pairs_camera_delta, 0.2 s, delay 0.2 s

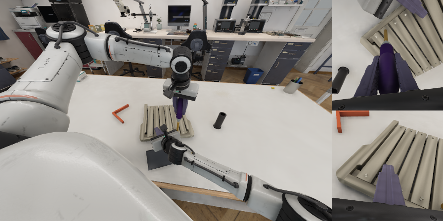R -53 111 630, -36 -16 92, 91 -28 31, 0. L 68 0 539, 9 58 81, -92 -26 29, 30. Base. Head 38 42. Camera 1308, 0 -74 -67

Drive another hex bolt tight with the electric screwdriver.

R: position x=+4 y=+12 z=+10 rotation rx=-2.0 ry=+0.9 rz=-0.3 grip=+1 | L: position x=+0 y=+4 z=+5 rotation rx=-0.1 ry=+0.0 rz=+0.0 grip=-10 | base forward=+0 left=+0 turn_left=+0.0 | head pan=+0.2 tilt=+0.0
